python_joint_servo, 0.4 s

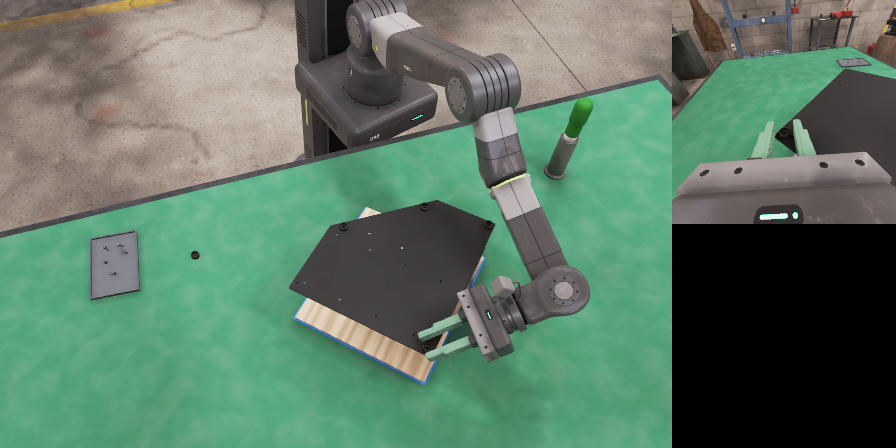R joints 10 76 35 -65 88 -67, 729 -352 140, -28 -88 -39, -95 30 0, 25. Torso joints 380. Camera 996 -699 1057, -49 31 -81, 53 85 0
arm.servo_j([0.176, 1.329, 0.613, -1.143, 1.540, -1.177])
arm.gripper.move(0.025)
torso.move(0.380)

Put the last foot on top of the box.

arm.servo_j([0.178, 1.288, 0.628, -1.132, 1.552, -1.197])
arm.gripper.move(0.040)
